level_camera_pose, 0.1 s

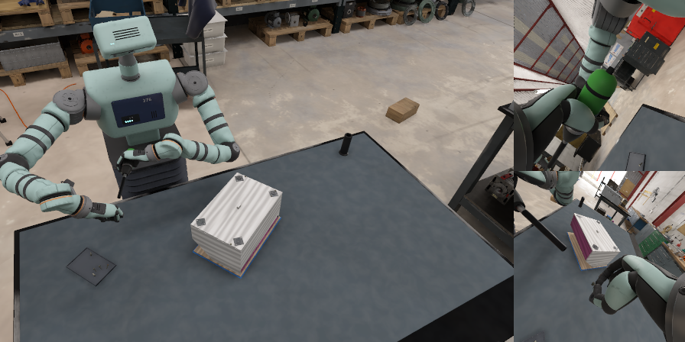R -399 874 673, -3 98 20, 99 0 14, 0, tips 15 34 90, 16 45 91, 5 38 53. L -432 880 902, -55 80 -24, 80 58 13, 0, tips 13 -34 103, 17 -39 104, 4 -37 101. Base. Camera 1151, 4 69 72, 100 -5 0
R400719418497598520599500514000t500500500i500500500m500500500 L392720475445580476580558513000t500500500i500500500m500500500 B500500500

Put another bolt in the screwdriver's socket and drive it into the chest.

R402715418498598520600500510000t501505498i501495497 L392720475446580476580558513000t508481492i498521487m500501499
